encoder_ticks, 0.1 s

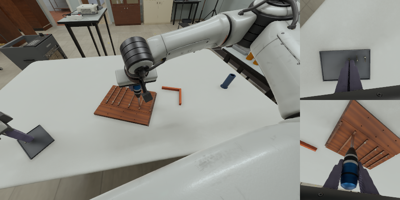R joints 106 28 -100 118 -112 85 -83, 494 -87 166, 54 -6 -84, 10 100 -1, 37. L joints 52 61 -47 83 71 -96 -31, 482 445 26, 0 0 -100, 72 69 0, 2. Torso joints 287. Base. Head -20 50. Camera 142 -26 492, 60 -22 -77, -34 -94 0
3253,2364,906,3386,779,3011,1108,37,2634,2737,1516,2996,2860,958,1691,2,287,0,0,2048,1821,2618

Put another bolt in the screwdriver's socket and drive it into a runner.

3252,2369,907,3384,781,3006,1102,27,2634,2738,1516,2996,2861,958,1691,0,287,0,0,2048,1821,2618
